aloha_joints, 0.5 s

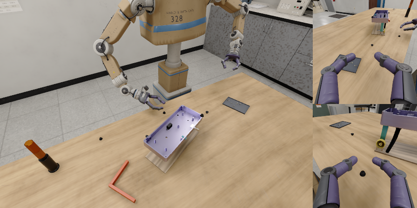R joints -13 50 -39 79 3 36 120, 316 -290 72, 68 67 -30, 70 -71 0, 31, tips 0 -24 147, 0 23 147. L joints 11 70 -66 109 11 17 133, 338 221 191, 55 -78 -31, -82 -57 0, 39, tips 0 28 146, 0 -28 147. Torso joints 605. Base. Camera 911 -650 717, -65 35 -68, 49 87 -2
[0.193, 1.214, -1.157, 1.911, 0.183, 0.291, 2.313, 0.31, 0.000, 0.028, 0.146, 0.000, -0.028, 0.147, -0.220, 0.872, -0.687, 1.382, 0.052, 0.621, 2.092, 0.24, 0.000, -0.024, 0.147, 0.000, 0.023, 0.147, 0.605, 0.000, 0.000, 0.000]

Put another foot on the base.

[0.193, 1.214, -1.157, 1.910, 0.184, 0.292, 2.313, 0.31, 0.000, 0.028, 0.146, 0.000, -0.027, 0.147, -0.220, 0.862, -0.691, 1.357, 0.051, 0.639, 2.084, 0.24, 0.000, -0.024, 0.147, 0.000, 0.023, 0.147, 0.606, 0.000, 0.000, 0.000]
